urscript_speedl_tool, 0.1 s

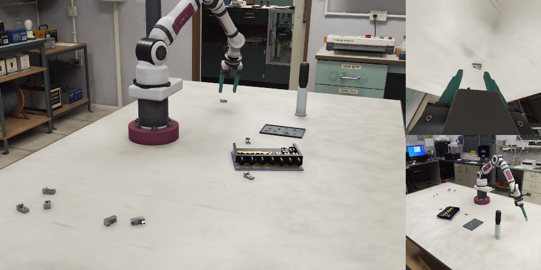R 111 471 1939, -9 91 40, -98 -1 -20, 50. Camera 532, 0 33 94, 100 -1 0

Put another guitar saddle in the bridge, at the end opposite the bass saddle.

speedl(in_tool([-0.029, 0.051, 0.076, -0.01, 0.02, -0.05]), a=5)
rq_move(95)
